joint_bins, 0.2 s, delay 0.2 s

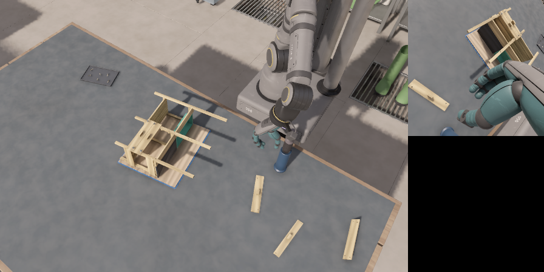R joints -45 0 -17 118 -18 67 109, 368 125 267, -10 33 -94, 28 -90 -34, 30, tips 13 18 104, 17 60 105, 3 61 105. Torso joints 570. Base. Camera 980 308 1138, -49 -33 -81, -58 82 1

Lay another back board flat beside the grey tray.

127 128 129 128 128 128 129 95 128 128 128 128 128 128 128 128 128 128 123 135 128
